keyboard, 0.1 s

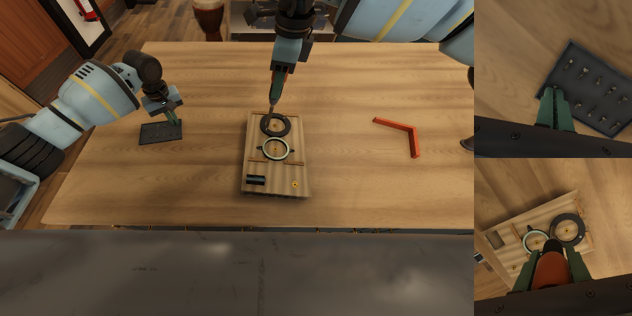R 100 267 365, -2 100 0, 27 0 96, 37. L -231 457 431, 7 100 3, -88 7 -47, 3. Base. Camera 473, 0 86 51, 100 0 0

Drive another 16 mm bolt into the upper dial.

R> x36 L> z4
